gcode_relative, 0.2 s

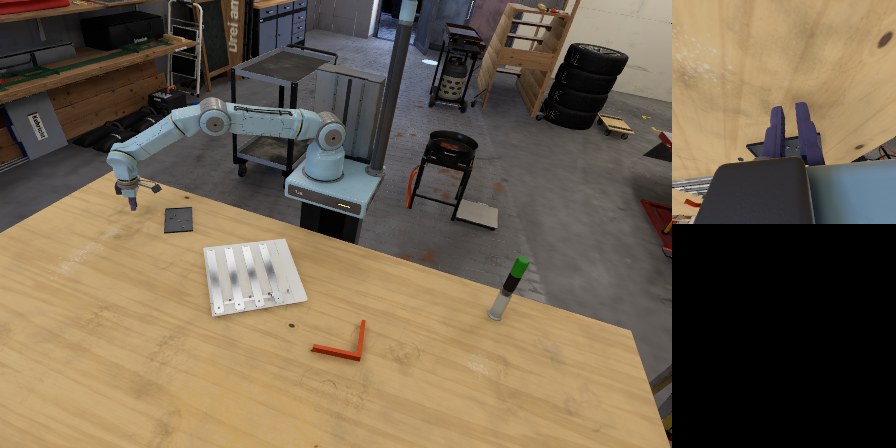R 471 -561 809, 0 0 -100, -85 -53 0, 12. Base. Camera 1409 415 1691, -79 -19 -58, -32 94 12

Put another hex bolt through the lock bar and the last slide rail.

M100 (base) 0.0 31.1 0.0
